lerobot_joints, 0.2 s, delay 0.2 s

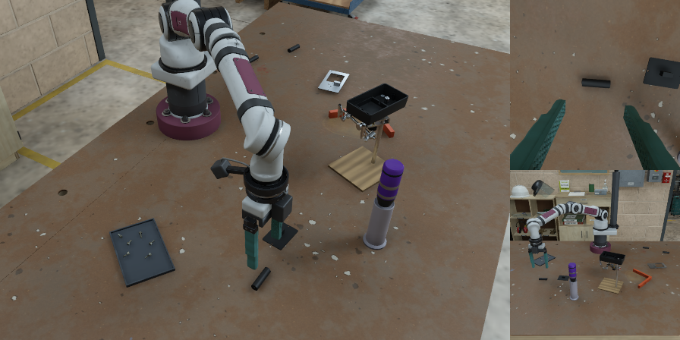R joints 40 65 40 -26 90 -64, 429 -363 107, 0 1 -100, 5 100 1, 68. Camera 682 -855 767, -37 66 -66, 87 49 1
{"j1.pos": 40.4, "j2.pos": 64.6, "j3.pos": 40.1, "j4.pos": -26.4, "j5.pos": 90.1, "j6.pos": -64.0, "grip.pos": 85}

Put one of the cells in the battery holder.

{"j1.pos": 41.6, "j2.pos": 72.0, "j3.pos": 36.3, "j4.pos": -24.5, "j5.pos": 84.7, "j6.pos": -63.4, "grip.pos": 85}
